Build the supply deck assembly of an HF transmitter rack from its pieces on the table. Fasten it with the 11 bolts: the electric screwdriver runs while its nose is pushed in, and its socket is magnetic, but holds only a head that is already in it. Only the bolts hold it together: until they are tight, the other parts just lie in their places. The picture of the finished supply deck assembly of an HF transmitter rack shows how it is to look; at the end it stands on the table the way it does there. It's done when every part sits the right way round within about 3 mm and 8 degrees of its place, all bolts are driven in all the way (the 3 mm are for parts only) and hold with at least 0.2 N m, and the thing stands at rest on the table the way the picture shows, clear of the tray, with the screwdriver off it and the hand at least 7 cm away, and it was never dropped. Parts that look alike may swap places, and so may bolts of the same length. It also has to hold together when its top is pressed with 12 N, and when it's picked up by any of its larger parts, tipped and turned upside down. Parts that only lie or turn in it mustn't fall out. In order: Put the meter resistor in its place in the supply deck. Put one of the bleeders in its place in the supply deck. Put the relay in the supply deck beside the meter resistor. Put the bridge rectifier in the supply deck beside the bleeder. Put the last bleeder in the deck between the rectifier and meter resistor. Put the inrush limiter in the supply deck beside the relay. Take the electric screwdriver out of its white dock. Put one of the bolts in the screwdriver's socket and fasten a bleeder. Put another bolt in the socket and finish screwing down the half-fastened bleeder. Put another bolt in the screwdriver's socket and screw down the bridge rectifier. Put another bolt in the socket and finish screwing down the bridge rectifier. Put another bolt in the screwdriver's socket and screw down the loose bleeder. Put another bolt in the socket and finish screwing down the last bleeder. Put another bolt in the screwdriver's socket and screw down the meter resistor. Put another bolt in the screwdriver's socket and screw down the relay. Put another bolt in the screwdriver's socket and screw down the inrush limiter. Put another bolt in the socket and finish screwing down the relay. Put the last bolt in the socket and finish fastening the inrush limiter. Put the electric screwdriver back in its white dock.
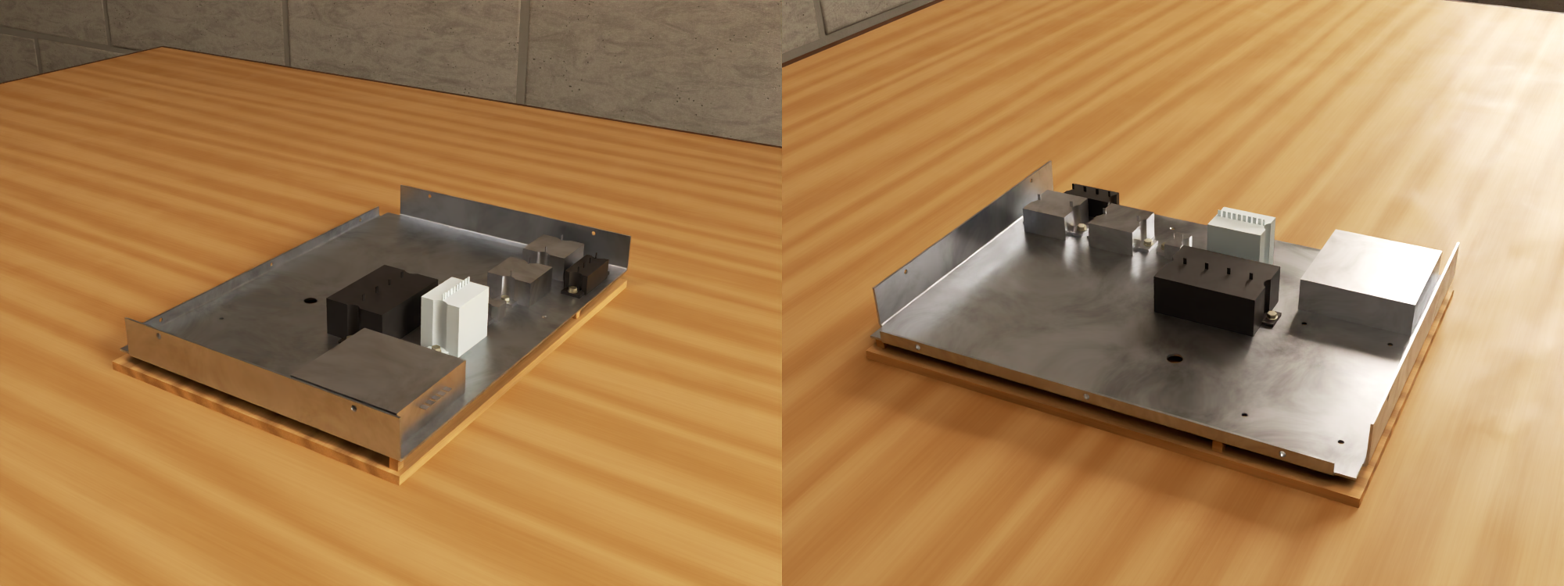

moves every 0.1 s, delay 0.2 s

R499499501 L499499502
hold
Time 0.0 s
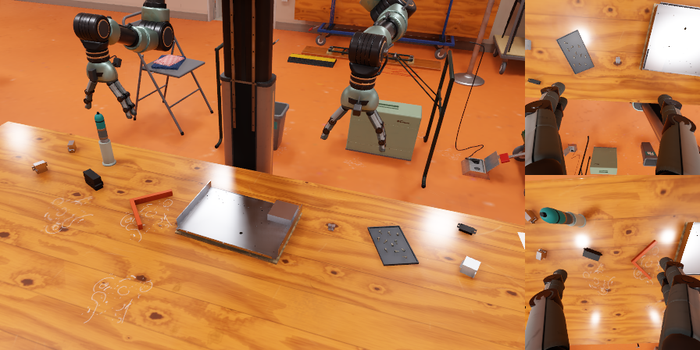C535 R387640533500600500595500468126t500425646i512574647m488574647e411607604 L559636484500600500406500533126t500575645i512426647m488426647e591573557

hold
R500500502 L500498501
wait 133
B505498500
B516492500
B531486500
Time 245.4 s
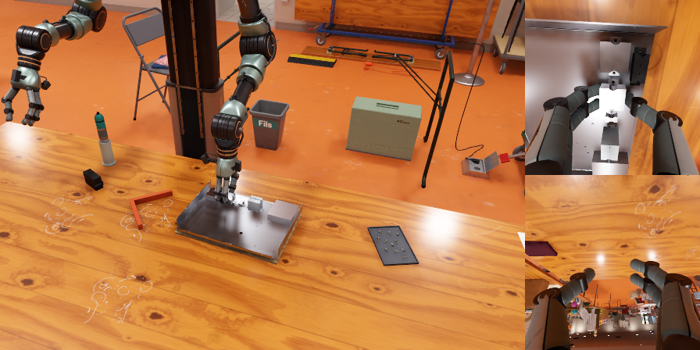C535 R323646526481582446595500467050t500466646i512533646m488533646e347600636 L475700505499600498538502592029t500523646i512478647m488478646e497606575

L501502501
hold
L500501501
hold
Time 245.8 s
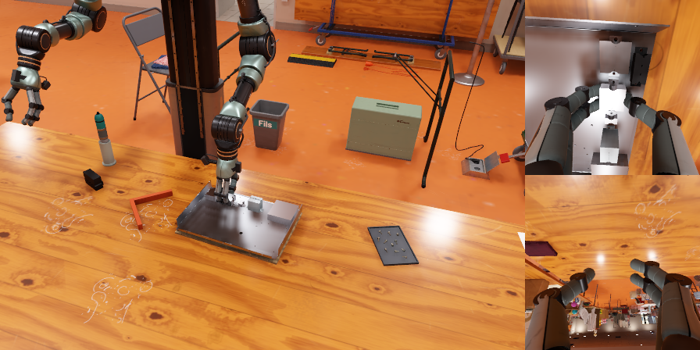C535 R323645526481582446595500467050t500466646i512533646m488533646e347600636 L475700505499600498538502592025t500521645i512479647m488479646e497606575

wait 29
Lt500493498i500506499m500505499
Lt500501500i500499500m500499500
Lt500502500i500498500m500498500
Lt500503500i500497500m500497500
Lt500503500i500497500m500497500
Lt500505500i500495500m500495500
Lm500497500
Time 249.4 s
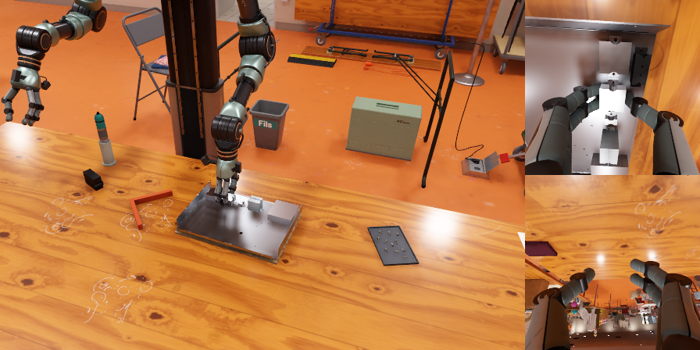C535 R323646526481582446595500467050t500466646i512533646m488533646e347600636 L475701505499600498538502592032t500524645i512476647m488476646e497606575

hold
hold
L501499500t500501500
Lm500499500
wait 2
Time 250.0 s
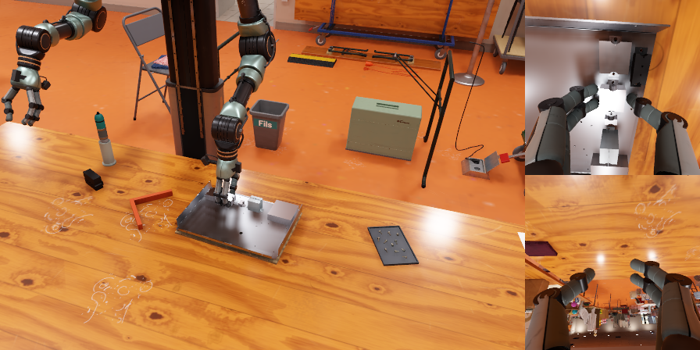C535 R323646526481582446595500467050t500466646i512533646m488533646e347600636 L475701505499600498538502592040t500529645i512472647m488472646e497606574

hold
L500498501
L500496501
L500492501
L500489500
L501485500
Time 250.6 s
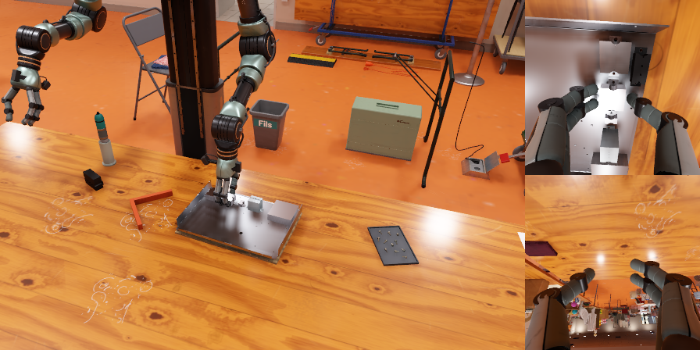C535 R323646526481582446595500467050t500466646i512533646m488533646e347600636 L475700505499600498538502592040t500529645i512472647m488472646e497606575

L501482501
L500479501
L500476501
L500480501
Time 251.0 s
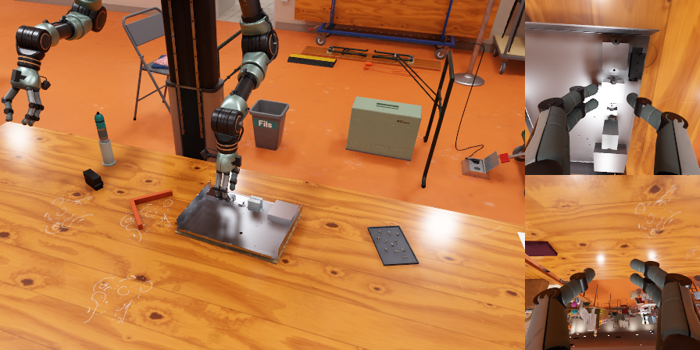C535 R323646526481582446595500467050t500466646i512533646m488533646e347600636 L475693506499600498538502592040t500529645i512472647m488472646e500605577

hold
L500498500
hold
hold
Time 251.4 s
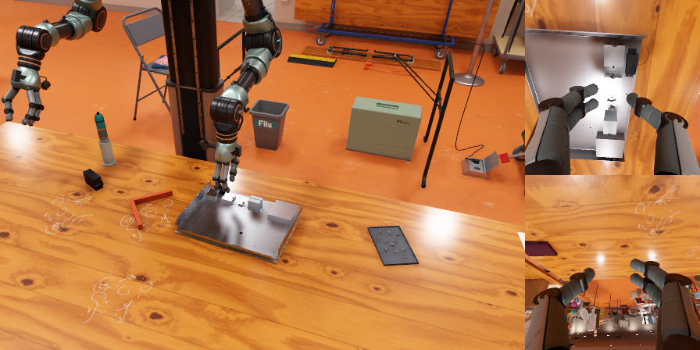C535 R323645526481582446595500467050t500466646i512533646m488533646e347600636 L475687506499600498538502592040t500529645i512472647m488472646e502604578

hold
hold
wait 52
B500507500
B500522500
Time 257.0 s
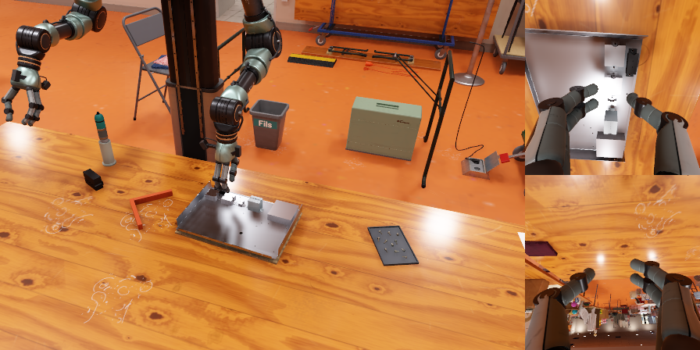C535 R323646526481582446595500467050t500466646i512533646m488533646e347600636 L475687505499600498538502592040t500529645i512472647m488472646e502604578

B500537500
B500545500
B500543500
B500534500
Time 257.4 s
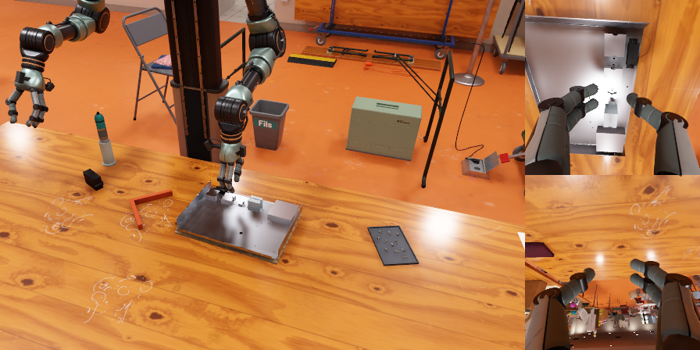C535 R331646523482582446595499467050t500466646i512533646m488533646e360600632 L484686502499600498538502592040t500529645i512472647m488472646e514604574

B500516500
R490503505500500499500 L492496504500500499500
R489503505
hold
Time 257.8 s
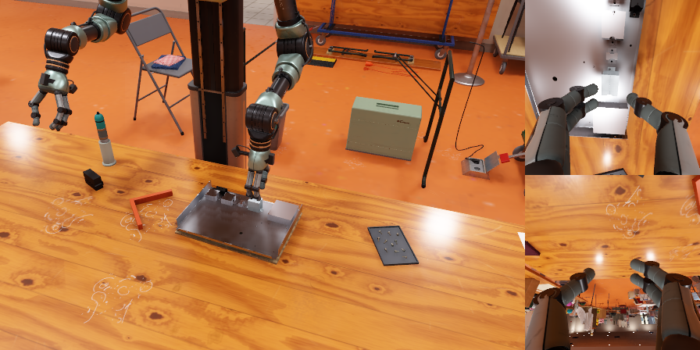C535 R347645518480582446594501467050t500466646i512533646m488533646e368600629 L499688497498600499538502592040t500529645i512472647m488472646e523604571

hold
L507502498
hold
hold
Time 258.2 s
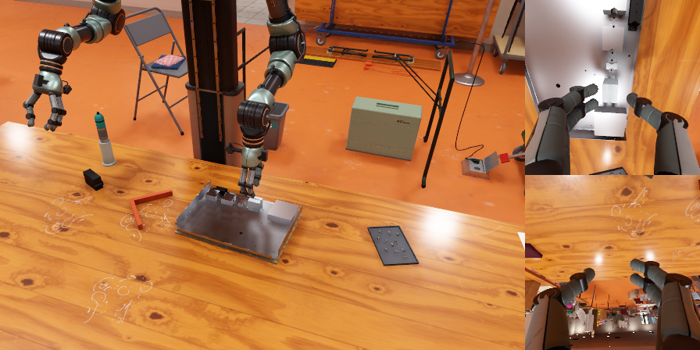C535 R341646520482582446595500467050t500466646i512533646m488533646e367600629 L494686499499600498538502592040t500529645i512472647m488472646e522604571

hold
hold
hold
hold
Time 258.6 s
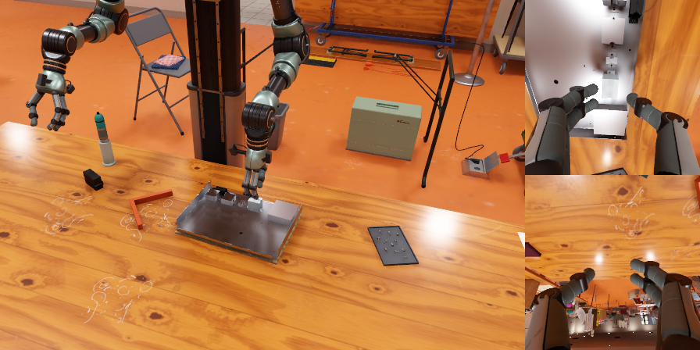C535 R343645519481582446594500467050t500466646i512533646m488533646e368600629 L496687498499600499538502592040t500529645i512472647m488472646e522604571

L502500500
hold
hold
hold
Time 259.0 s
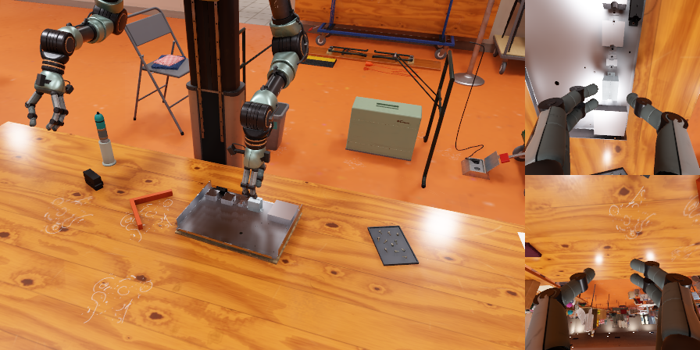C535 R343646519481582446594500467050t500466646i512533646m488533646e368600629 L496687498499600499538502592040t500529645i512472647m488472646e522604571

hold
hold
hold
hold
